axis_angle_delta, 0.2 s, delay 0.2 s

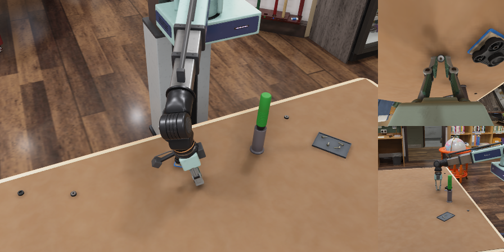R 597 -250 23, 5 27 -96, -98 20 0, 17. Base. Camera 1267 -573 879, -69 30 -66, 40 92 0

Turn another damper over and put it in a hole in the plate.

position: 0.1 0.4 -0.5; rotation: -0.98 0.20 0.00 15.5; gripper: 1.1
